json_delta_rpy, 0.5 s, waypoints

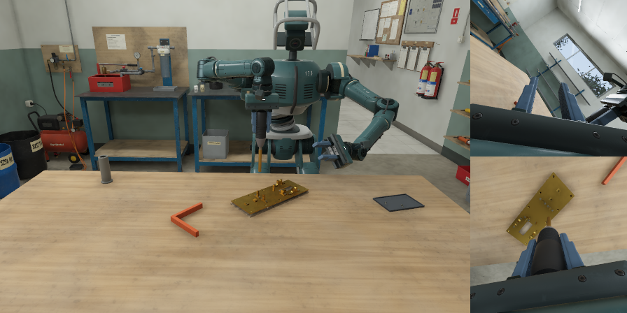R 534 -186 1039, 1 0 -100, 5 -100 0, 37. L 659 -8 1003, 58 -78 23, -67 -29 68, 35. Base. Camera 1585 -282 1347, -93 1 -37, 0 100 0

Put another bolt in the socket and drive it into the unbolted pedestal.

{"right": {"position": {"x": -24.3, "y": 107.1, "z": 9.9}, "rotation": {"roll": -0.1, "pitch": 0.0, "yaw": 0.1}, "grip": 0.25}, "left": {"position": {"x": 49.5, "y": 107.2, "z": 22.8}, "rotation": {"roll": -22.5, "pitch": 21.5, "yaw": 11.5}, "grip": 0.21}, "base": {"forward": 0.0, "left": -0.1, "turn_left": 0.0}}
